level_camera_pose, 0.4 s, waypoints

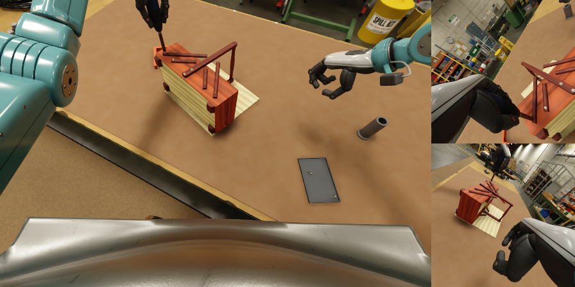R 278 382 356, -11 99 -8, -56 0 83, 5, tips 18 33 106, 18 62 107, 6 44 74. L -166 311 573, -3 99 10, -76 4 -65, 23, tips 20 -18 124, 26 -57 126, 6 -54 125. Base. Camera 1354, 0 89 46, 100 0 0
R569596339489599492444500583005t500500500i500500500m500500500 L459578393497599510424504435023t500500500i500500500m500500500 B500500500

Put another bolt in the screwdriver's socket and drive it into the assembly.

Rt501500500 L459582393497600509424504435007t498469492i496516494m499513493
